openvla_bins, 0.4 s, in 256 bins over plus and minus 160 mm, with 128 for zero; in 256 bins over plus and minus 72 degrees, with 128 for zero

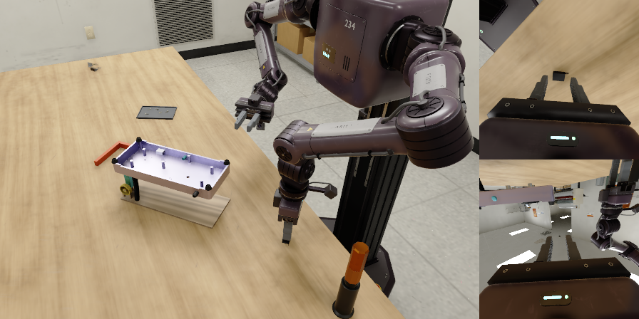R 11 -96 1075, -35 57 -74, 94 22 -28, 26. L 130 178 984, 0 80 60, -30 58 -76, 45. Base. Camera 782, 0 -80 -60

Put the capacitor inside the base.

128 128 128 128 128 128 60 124 134 134 128 129 129 111 128 128 128
